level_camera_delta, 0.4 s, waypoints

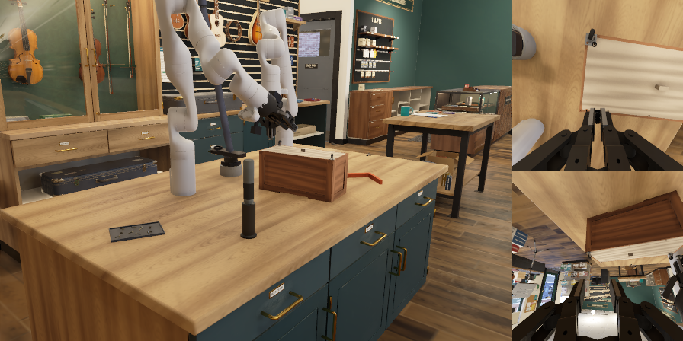R 104 174 1319, 66 59 47, -58 0 82, 36. L 60 231 1561, 2 100 -1, 90 -2 -43, 7. Camera 464, 0 24 97, 100 -1 0

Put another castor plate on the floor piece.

R500500500 L469522502500515500493
